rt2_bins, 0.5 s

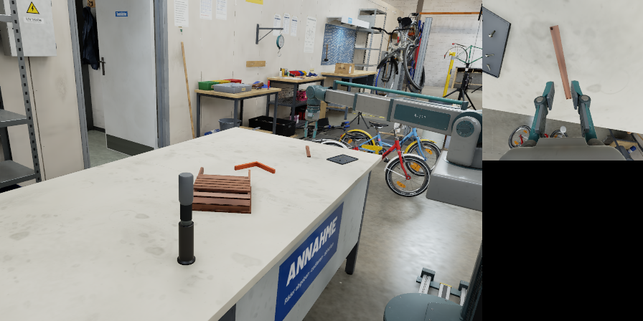R 779 -317 98, 1 -2 -100, 95 30 1, 30. Base. Camera 84 1434 540, 51 -80 -31, -83 -55 4

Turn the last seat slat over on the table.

0 129 128 100 129 129 139 175 128 128 128
